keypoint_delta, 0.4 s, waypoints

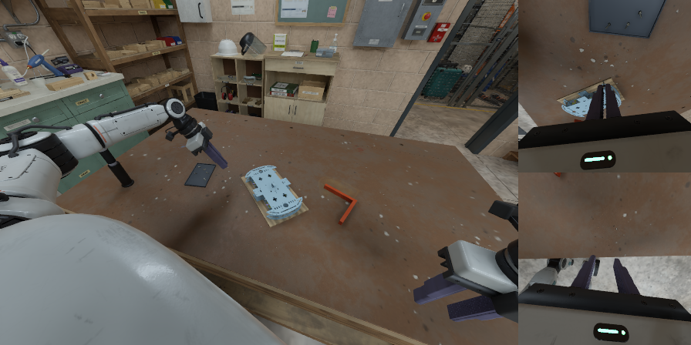R 344 411 71, 0 100 0, 88 0 -47, 44. L -142 446 528, 48 88 4, -11 1 99, 6. Base. Head 33 43. Camera 555, 0 68 73, 100 0 0

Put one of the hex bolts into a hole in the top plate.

R500500500 L512539487580421528583422541 B500500500
